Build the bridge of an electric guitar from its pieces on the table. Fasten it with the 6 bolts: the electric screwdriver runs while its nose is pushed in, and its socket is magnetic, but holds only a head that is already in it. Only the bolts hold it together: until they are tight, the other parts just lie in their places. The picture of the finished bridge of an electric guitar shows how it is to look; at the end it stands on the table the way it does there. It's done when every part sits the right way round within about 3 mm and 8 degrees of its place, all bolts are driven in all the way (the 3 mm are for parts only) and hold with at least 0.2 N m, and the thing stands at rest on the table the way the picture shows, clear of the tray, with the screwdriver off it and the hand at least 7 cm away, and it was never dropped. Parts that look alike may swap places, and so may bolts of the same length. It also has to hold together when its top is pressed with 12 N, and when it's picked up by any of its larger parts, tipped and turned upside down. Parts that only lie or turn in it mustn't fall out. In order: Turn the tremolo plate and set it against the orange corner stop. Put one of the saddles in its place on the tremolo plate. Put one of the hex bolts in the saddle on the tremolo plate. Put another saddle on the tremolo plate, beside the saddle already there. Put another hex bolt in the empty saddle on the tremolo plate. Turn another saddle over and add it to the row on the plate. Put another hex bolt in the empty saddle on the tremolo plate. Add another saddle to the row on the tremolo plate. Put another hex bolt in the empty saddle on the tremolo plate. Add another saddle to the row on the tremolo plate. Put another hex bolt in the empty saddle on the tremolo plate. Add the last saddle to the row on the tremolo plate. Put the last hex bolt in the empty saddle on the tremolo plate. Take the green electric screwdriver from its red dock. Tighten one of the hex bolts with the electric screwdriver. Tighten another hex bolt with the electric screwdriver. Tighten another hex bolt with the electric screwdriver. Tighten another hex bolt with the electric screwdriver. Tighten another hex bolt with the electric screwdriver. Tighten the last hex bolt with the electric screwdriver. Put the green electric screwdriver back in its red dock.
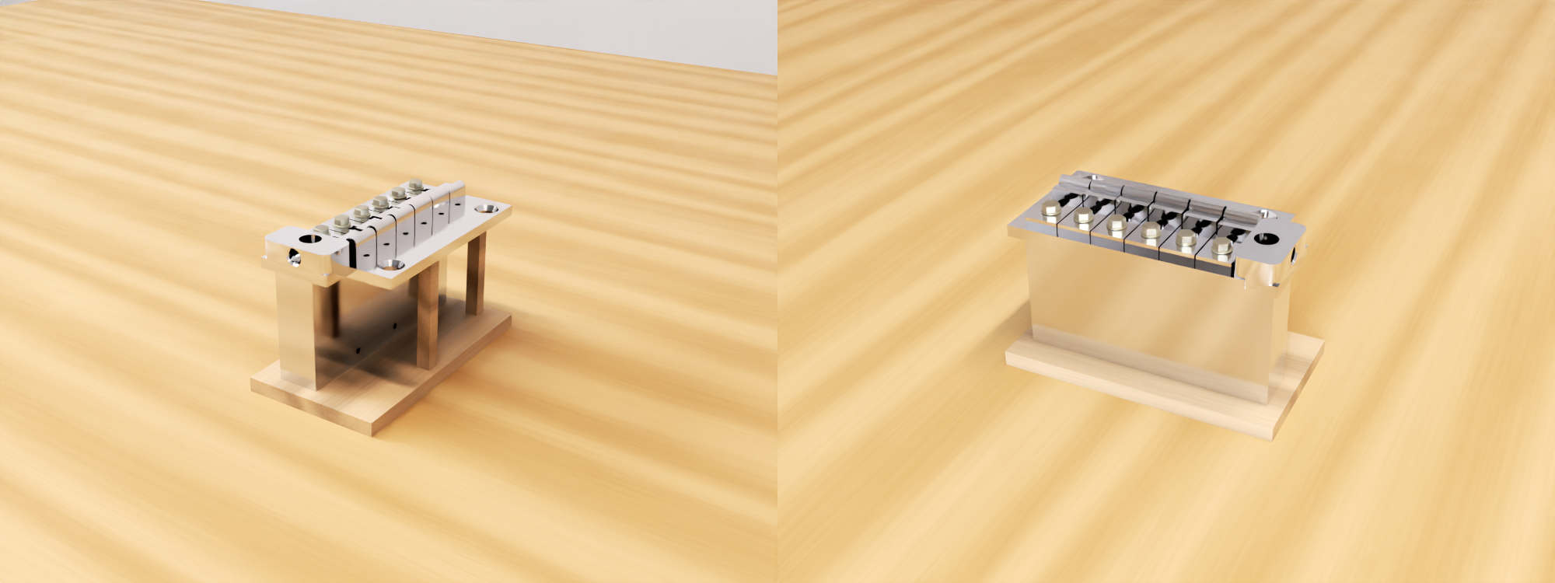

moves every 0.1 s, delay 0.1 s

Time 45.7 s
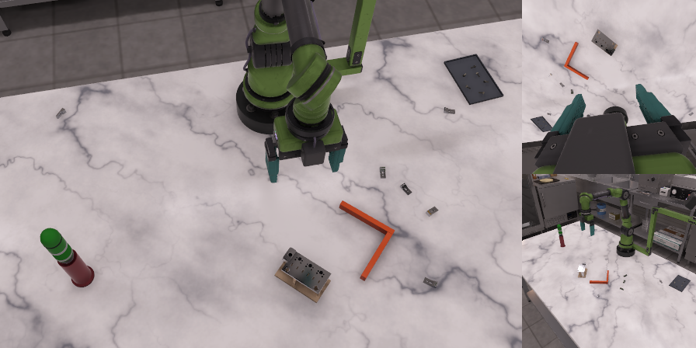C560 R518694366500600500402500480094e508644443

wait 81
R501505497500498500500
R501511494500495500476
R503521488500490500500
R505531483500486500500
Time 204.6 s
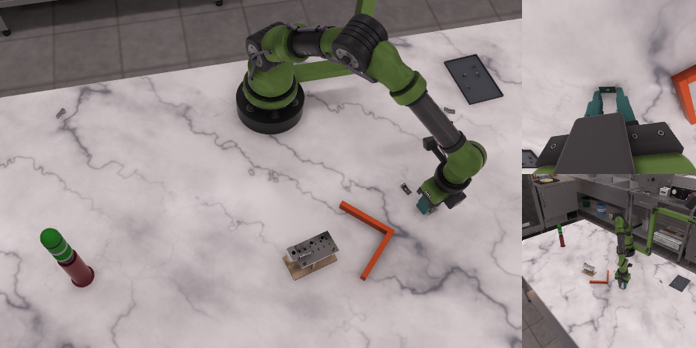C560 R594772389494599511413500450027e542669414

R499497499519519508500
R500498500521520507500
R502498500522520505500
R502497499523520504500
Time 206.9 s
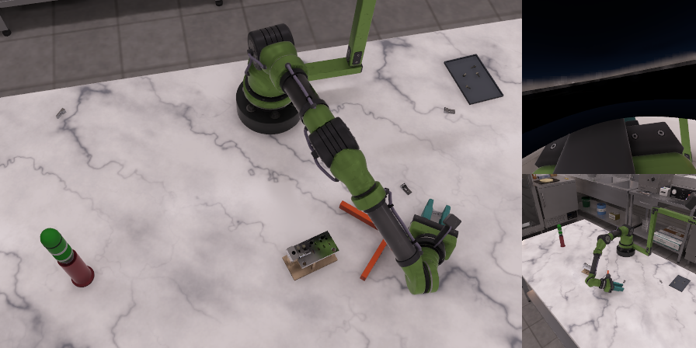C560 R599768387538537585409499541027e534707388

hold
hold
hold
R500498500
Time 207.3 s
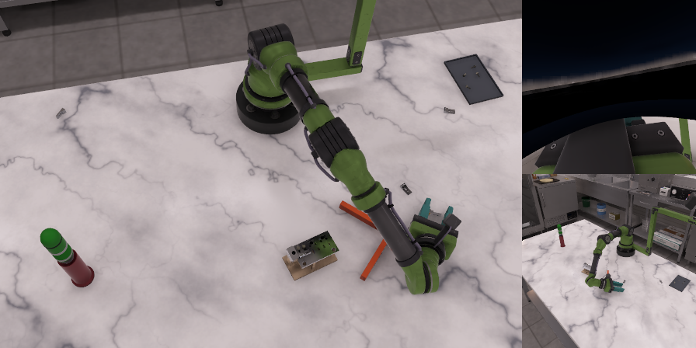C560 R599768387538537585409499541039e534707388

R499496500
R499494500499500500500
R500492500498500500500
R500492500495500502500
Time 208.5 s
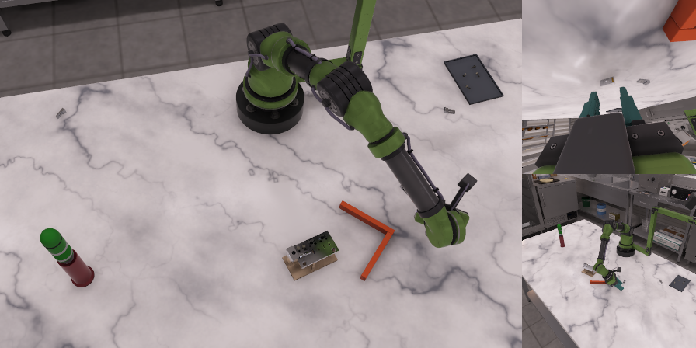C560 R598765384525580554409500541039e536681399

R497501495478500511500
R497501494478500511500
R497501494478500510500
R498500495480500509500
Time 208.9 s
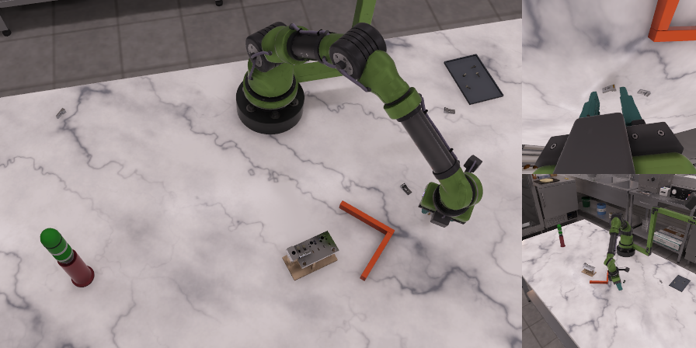C560 R597766382511596525409500541039e541671411

R498498496483500508500
R499498497488500506500
R499499498493500504500
hold
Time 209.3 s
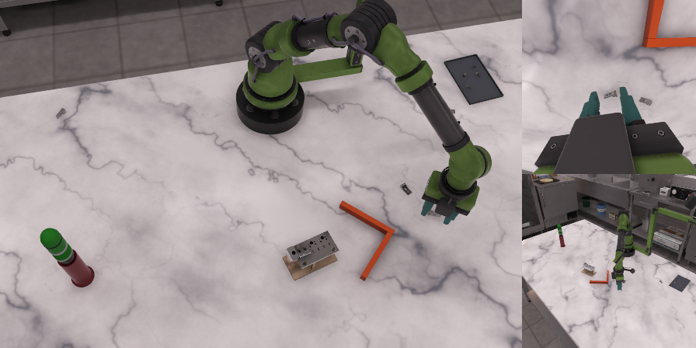C560 R596766380501600502409500542039e546666421

R500500500499500500500
hold
hold
hold
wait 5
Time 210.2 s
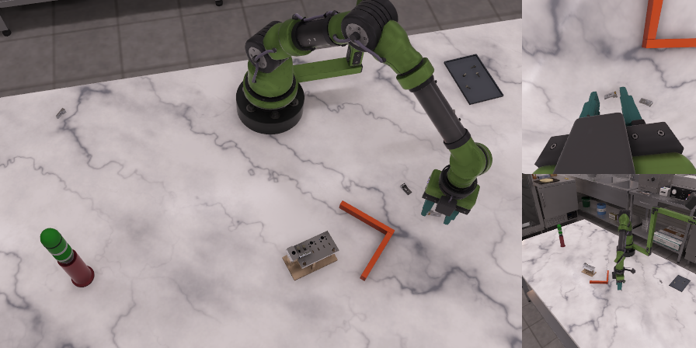C560 R596766380500600501409500542039e546665422

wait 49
R499500503500498500500
R498501508500495500500
R497503515500491500500
R496506522500487500500
R496508521500487500500
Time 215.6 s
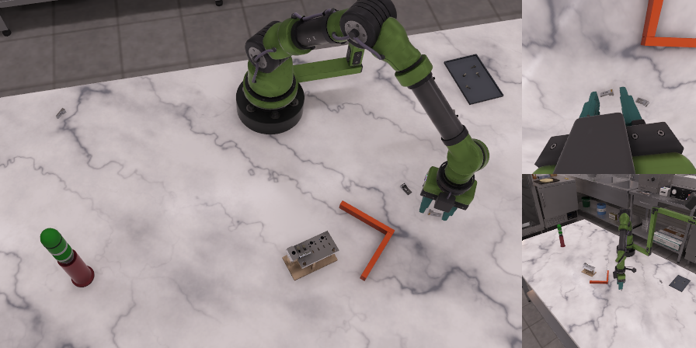C560 R595766384500600501406500535039e545664423

R497510515500491500500
R498509506500495500500
R498507499
R498504494
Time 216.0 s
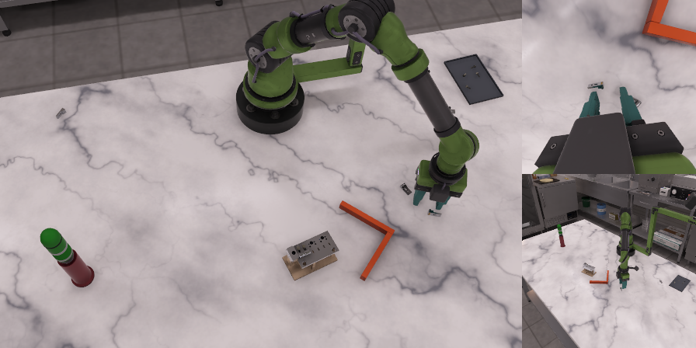C560 R593770390500600500402500521039e545663424

R499501492
R499498491
R500496490
R503494487
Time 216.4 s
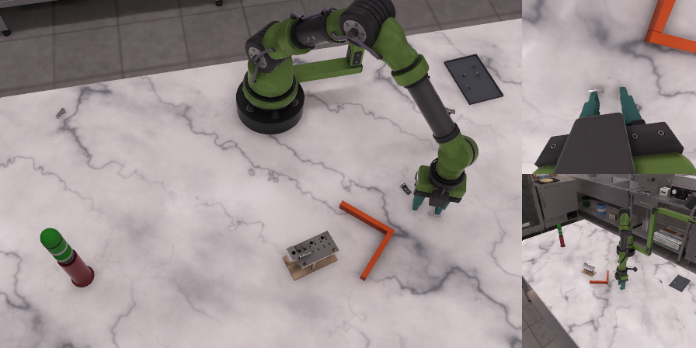C560 R593771387500600501402500521039e545664423

R506490484
R507488484
R506490487
R504494491
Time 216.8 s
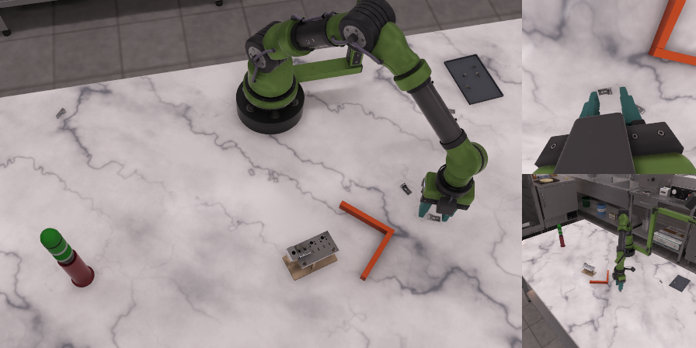C560 R595767381500600501402500521039e545665421

hold
hold
hold
hold
hold
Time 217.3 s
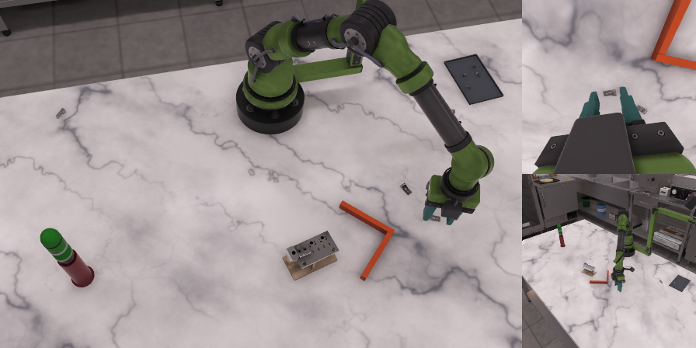C560 R596765379500600501402500521039e545666420

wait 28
R500502500
R501506500
R501510501500499501500
R500513502
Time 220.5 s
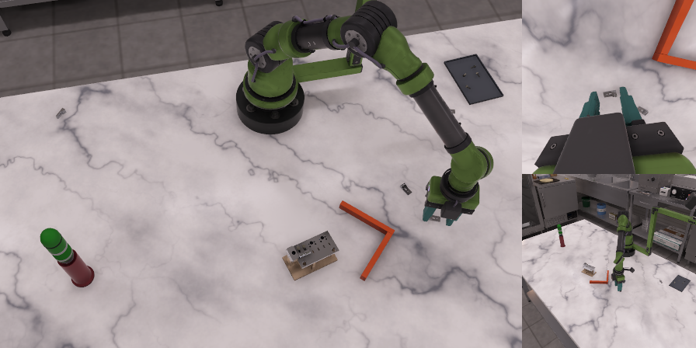C560 R596767379500600501402500521039e546667420

R500513502
R501511501
R501509501
R501506500
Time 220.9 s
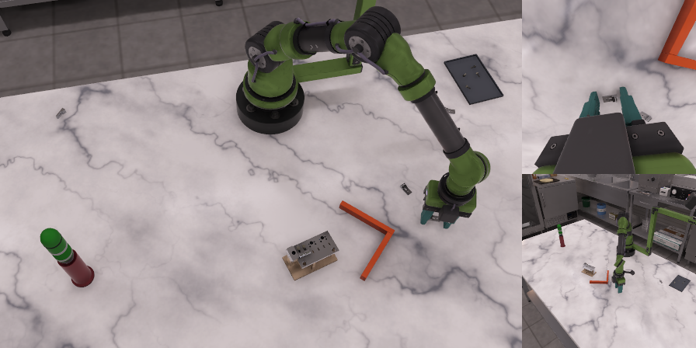C560 R597772379499600501402499520039e548669419

R500503500
hold
hold
R500500500500499499461
hold
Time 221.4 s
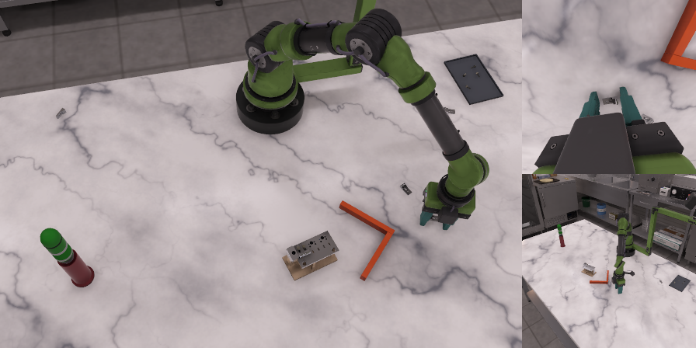C560 R597773379499600501402499520039e548670418

R500500500500500500500
hold
hold
hold
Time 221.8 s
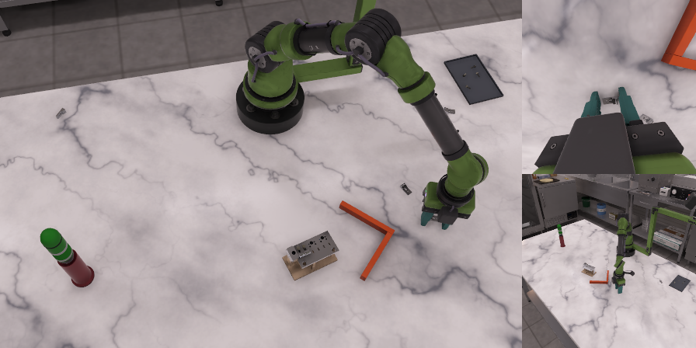C560 R597773379500600501402500519028e548670418

hold
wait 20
R500498500
R500496500
R500491500
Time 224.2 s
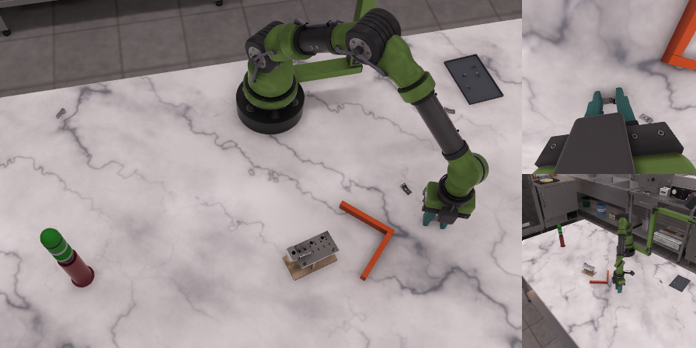C560 R597773379500600501402500519027e548669418

R500487499500499500500
R496484497500495500500
R490482492500490500500
R483482487500483500500
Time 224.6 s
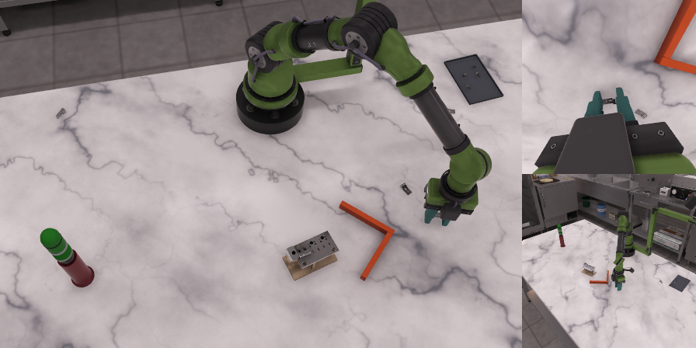C560 R595767378500600500401500514027e546667419

R477484483500475500500
R471487480500470500500
R468488478500467500500
R466490478500465501500
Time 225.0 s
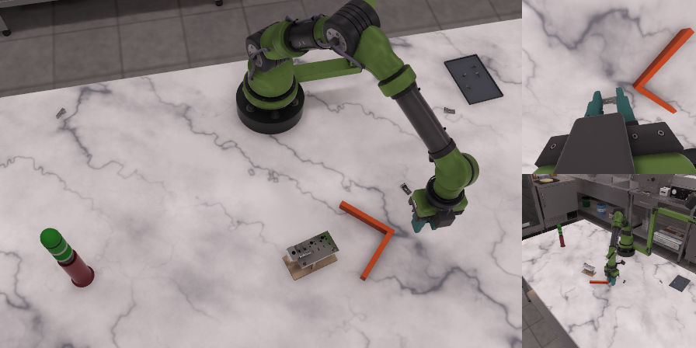C560 R585760370501600500403501476027e538663417

R465491480500465501500
R464492483500465500500
R464493487500464500500
R463494490500464500500
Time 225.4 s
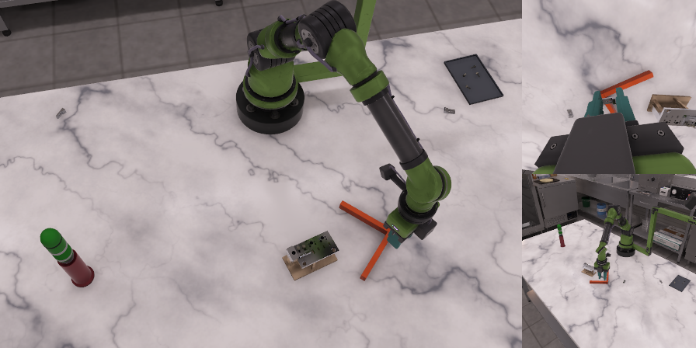C560 R569757362501600500428501430027e527661414

R463495492500465501500
R461495494500465501500
R460496497500465500500
R459497500500464500500
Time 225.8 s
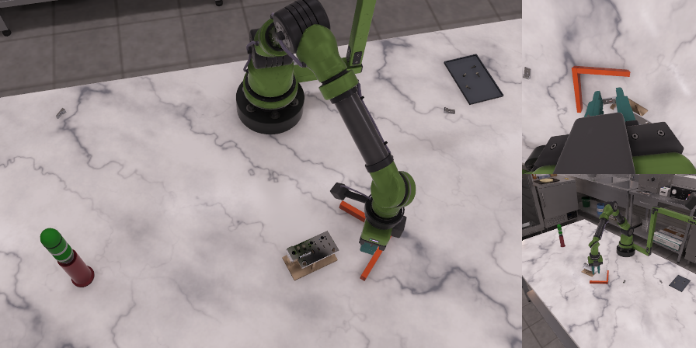C560 R553754359500600500474500403027e516658414

R459498501500464500500
R462499502500467500500
R467500503500471501500
R474500503500477501500
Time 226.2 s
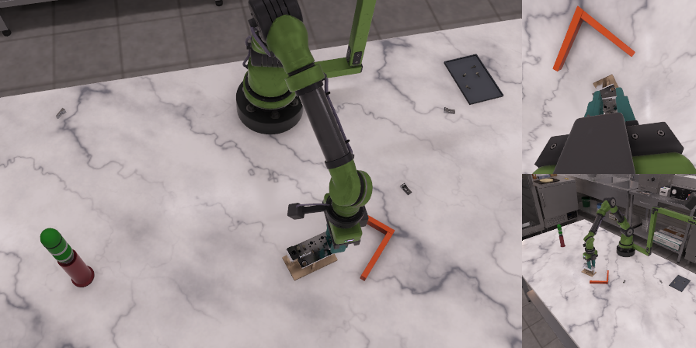C560 R538754359501600500519500402027e506655417

R481500502501484500500
R488500501500491500500
hold
hold
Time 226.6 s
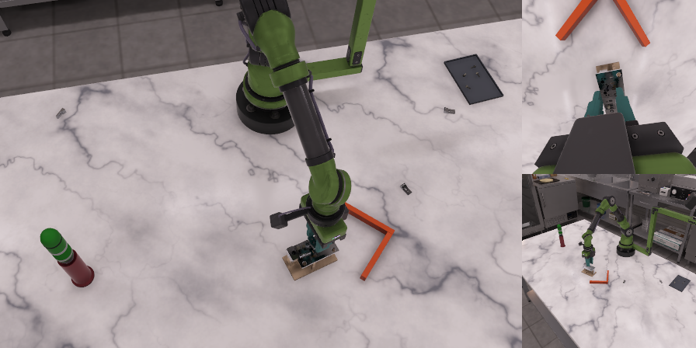C560 R529754360500600500544500410027e501654419

hold
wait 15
R500502500
R500505501
R500509501
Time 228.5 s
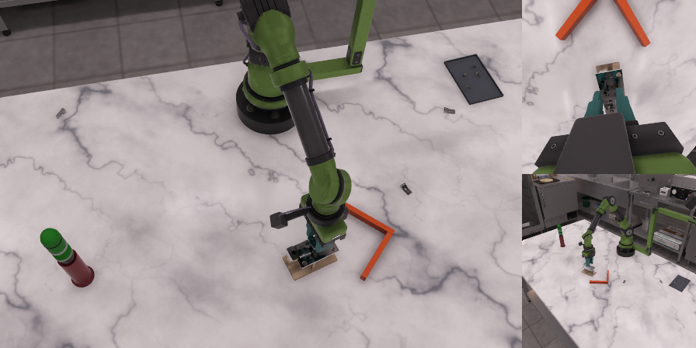C560 R529754360500600500544500410027e501654419

R500510500
R500509500
R500507500
R499504500
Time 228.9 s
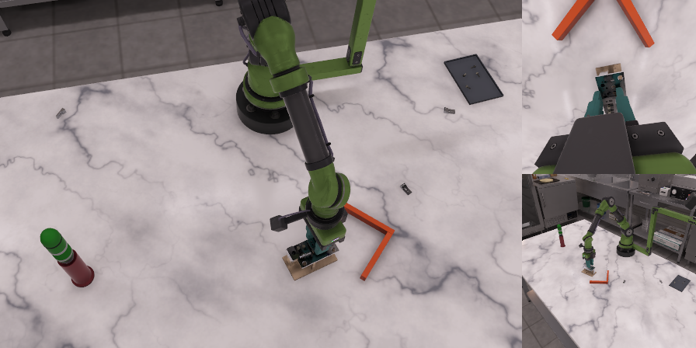C560 R529758360500600500544500410027e501655417

R498502500
R498502500
hold
R499501500
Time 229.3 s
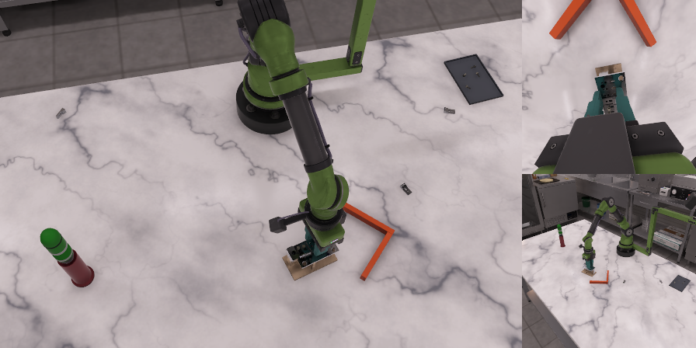C560 R528759360500600500544500410027e501655416

hold
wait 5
R500500500500500500514
R500500500500500500506
hold
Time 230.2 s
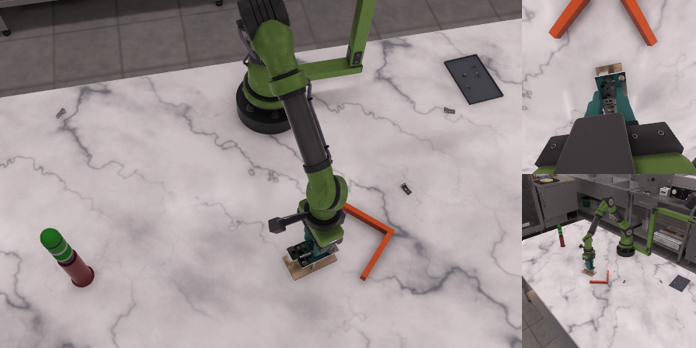C560 R528759360500600500544500410027e501655416

hold
hold
hold
hold
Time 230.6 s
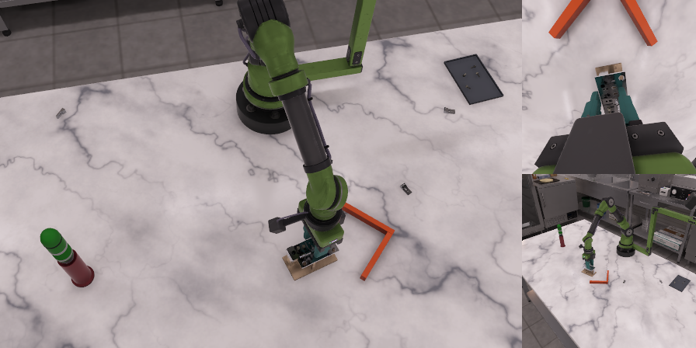C560 R528759360500600500544500410033e501655416

R500499500
R500496500
R499492499
R498489498
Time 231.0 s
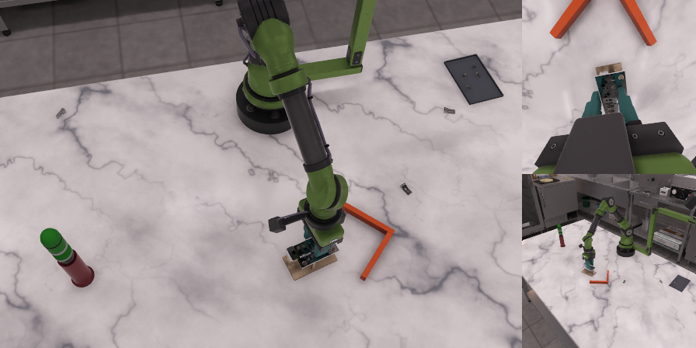C560 R528758360500600500544500410033e501655417

R495489497
R491490496
R491492496
R493495497
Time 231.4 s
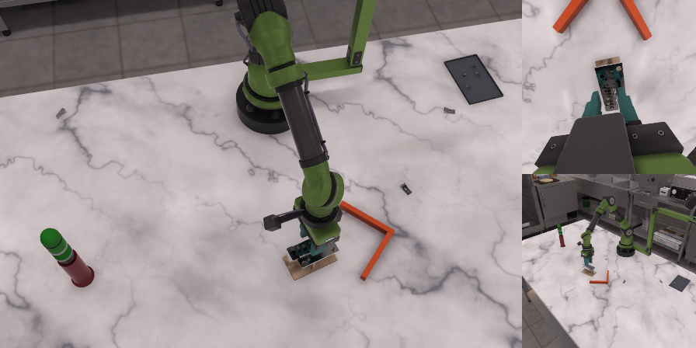C560 R525754358500600500543500410033e500654419

R496498499
hold
hold
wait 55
R503499504500499500500
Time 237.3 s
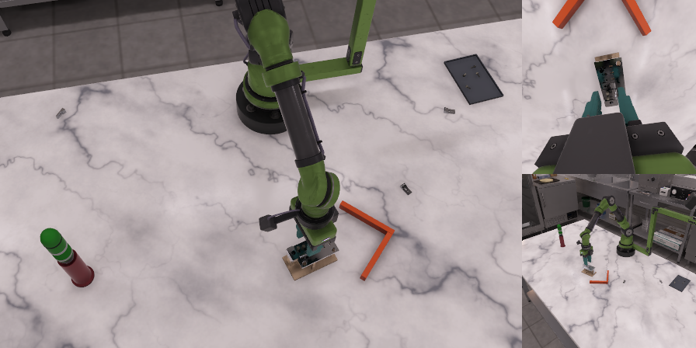C560 R524753358500600500544500410033e500654419

R508499510
R516498519500498501500
R524498527500498501493
R530497534500497501500
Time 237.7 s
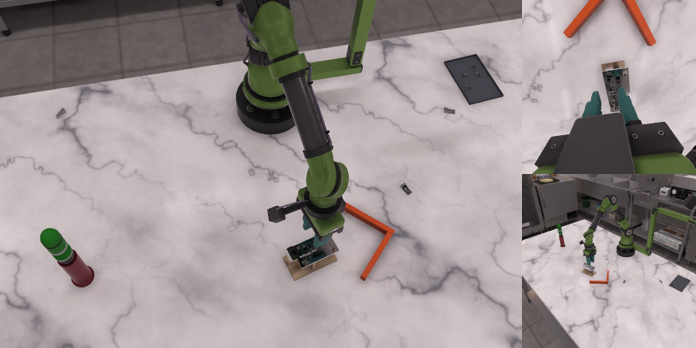C560 R529752364499600500546500411033e501652422

R533496539500496501500
R535496541499496501500
R535497540499497501504
R535498539500496501500
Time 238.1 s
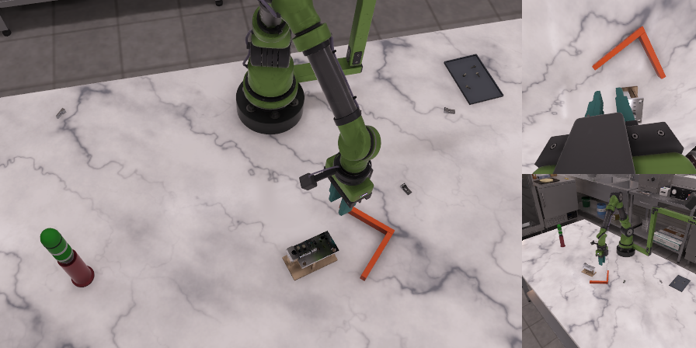C560 R543751381498600498550500413026e507647431

R536498538500496501500
R537499539500496501500
R537499540500496501500
R537500541499496501500
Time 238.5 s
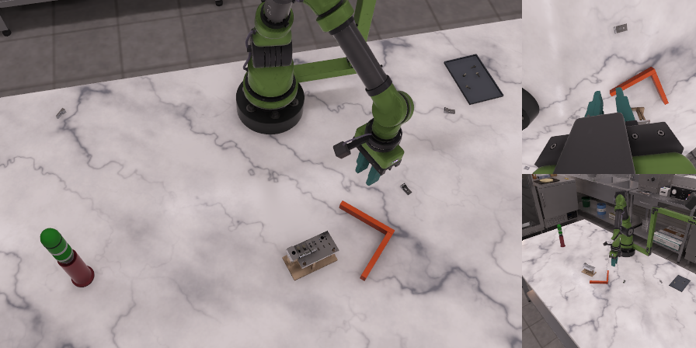C560 R559750398496600497555500417026e512645437

R537501541499497501500
R537502541500497501500e514504493
R537503541500496501500
R537504541500496501500
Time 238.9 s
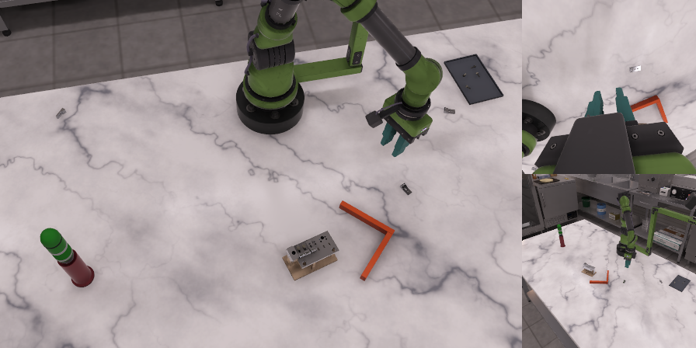C560 R574750416494600496559500420026e518646438

R538505540499496501500
R537506540499496501500
R536506541499497501500
R535508541500497500500
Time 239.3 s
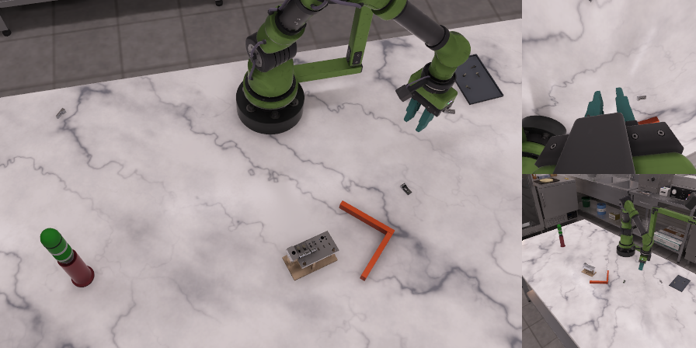C560 R590753434492599494564500423026e529650434

R535509540500496500500
R534510540499496501500
R534510540499496501500
R536510540500496500500
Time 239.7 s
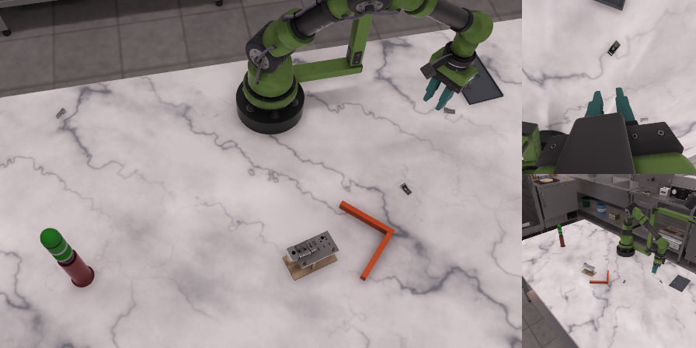C560 R605757452490599492568501427026e546658436

R537510540500496500500e538528513
R536510541499496501500e538534511
R535509540499496501500e537538511
R532509535499497500500e531538512
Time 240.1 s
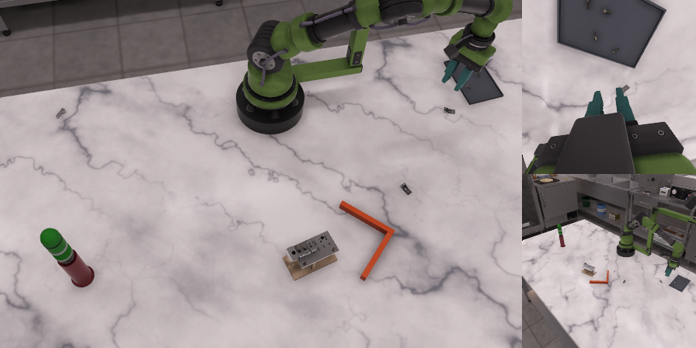C560 R620761470489599490572501431026e562670441

R527509530499498500500e525534513
R520507522500498500500e518529510
R513505515e513524503
R507502507500499499500
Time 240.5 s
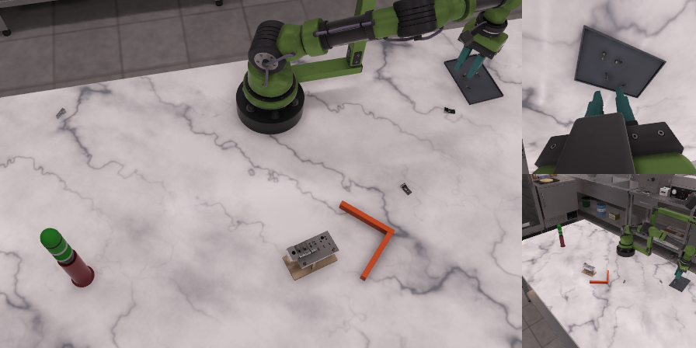C560 R630764482489599489575501433026e574685447

hold
R501500500
hold
hold
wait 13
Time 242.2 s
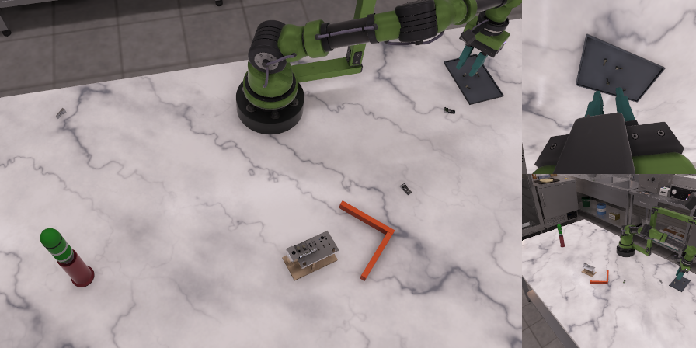C560 R632765483489599488575500434026e575688448

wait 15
R500500500500500500485
hold
hold
hold
hold
hold
